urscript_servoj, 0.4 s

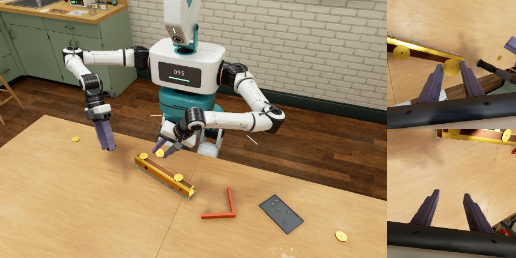R joints 102 55 -94 111 -88 63 -102, 517 -156 184, 36 36 -86, 27 84 47, 54. L joints 84 40 -74 98 -72 76 71, 464 47 177, -5 -56 -83, 26 -81 53, 38. Torso joints 283. Base. Camera 1102 401 895, -73 -25 -64, -34 94 2
servoj([1.7799, 0.9678, -1.6328, 1.9373, -1.5294, 1.1002, -1.7833]) # right
rq_move(148) # right
servoj([1.4653, 0.6948, -1.2889, 1.7052, -1.2604, 1.3251, 1.2401]) # left
rq_move(180) # left
set_torso([0.283])
set_base([0.000, 0.000, 0.0000])

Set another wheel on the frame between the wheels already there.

servoj([1.7812, 0.9664, -1.6329, 1.9323, -1.5268, 1.1072, -1.7884]) # right
servoj([1.5910, 0.4577, -1.4487, 1.6832, -1.4483, 1.5115, 1.2518]) # left
rq_move(255) # left
set_base([0.000, 0.000, -0.0002])
